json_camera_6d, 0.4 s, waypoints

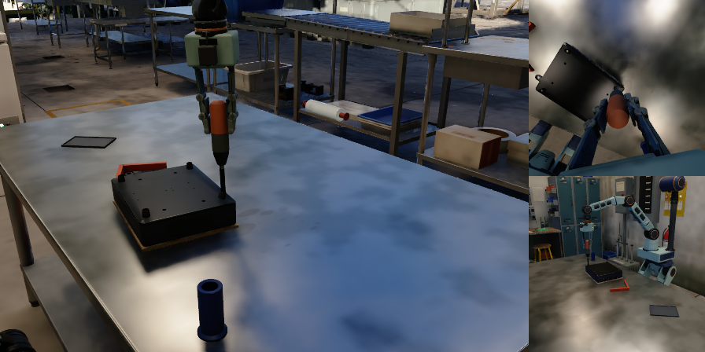R -94 -111 1044, 5 92 40, 99 2 -15, 36. Base. Camera 532, -1 -92 -38
{"arm": {"position": [-0.094, -0.111, 1.044], "rotation": [0.145, -0.403, 0.904, 0.988, 0.016, -0.152], "gripper": 0.036}, "base": [0.000, 0.000, 0.000]}

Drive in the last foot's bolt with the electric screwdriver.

{"arm": {"position": [-0.094, -0.106, 1.043], "rotation": [0.146, -0.401, 0.904, 0.989, 0.030, -0.146], "gripper": 0.027}, "base": [0.000, 0.000, 0.000]}
